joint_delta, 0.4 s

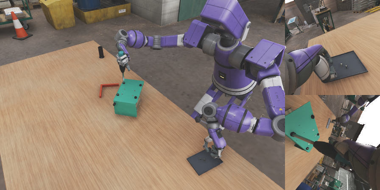R joints 59 66 -3 86 123 -71 -137, 568 -365 275, 89 28 -35, -32 94 -7, 0, tips 64 96 78, 21 32 78, 5 29 72, -11 24 53. L joints 87 51 -83 125 34 -115 161, 439 252 26, 28 -2 -96, -5 -100 0, 3, tips 18 -34 106, 18 -60 108, 7 -44 75, -10 -41 66. Torso joints 363. Base. Camera 1009 461 845, -46 -61 -65, -79 61 0

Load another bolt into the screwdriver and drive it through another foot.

R501499499499499500498500t500499501i501500492m501501494r500503497 L500487500464493518485502t500501500i500498499m500500500r500500500
